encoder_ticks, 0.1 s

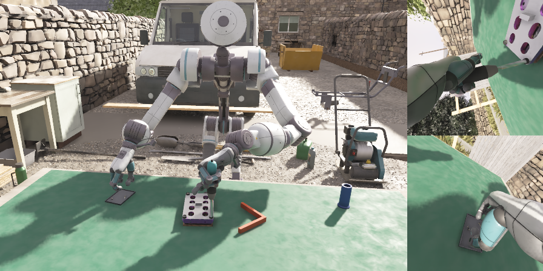R joints 54 31 -15 99 14 -83 36, 804 -363 48, 3 -1 -100, 93 -36 4, 15, tips 24 33 133, 26 83 135, 9 54 93. L joints 82 25 -54 80 28 -32 -47, 1010 44 177, 89 19 -41, -22 98 -3, 0, tips 84 -119 97, 30 -39 89, 7 -40 72. Torso joints 427. Base. Camera 1922 125 689, -94 -12 -33, -13 99 0
2658,2405,1878,3176,2208,1099,2460,15,24,33,133,26,83,135,9,54,93,2982,2328,1438,2960,2369,1686,1516,0,84,-119,97,30,-39,89,7,-40,72,427,0,0,2048

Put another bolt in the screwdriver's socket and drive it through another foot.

2658,2405,1878,3177,2208,1098,2461,16,24,33,133,25,83,135,9,54,93,2982,2331,1441,2970,2365,1680,1519,0,83,-118,98,31,-39,83,7,-45,71,426,0,0,2048
